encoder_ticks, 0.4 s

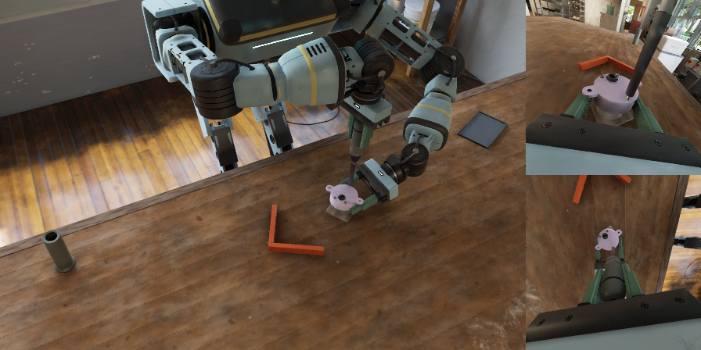R joints 132 8 -87 85 102 -94 -22, 486 35 991, -2 4 -100, -98 -17 1, 31. L joints 90 40 -89 91 -25 34 -100, 499 22 797, 0 -96 -26, -100 0 -1, 68. Torso joints 365. Base. Camera 1139 -537 1727, -62 31 -72, 44 90 1
3545,2134,1060,3015,3211,984,1803,31,3070,2502,1034,3081,1759,2435,914,68,365,0,0,2048

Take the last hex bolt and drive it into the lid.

3546,2133,1060,3021,3209,985,1808,0,3069,2502,1034,3081,1760,2436,914,61,365,0,0,2048
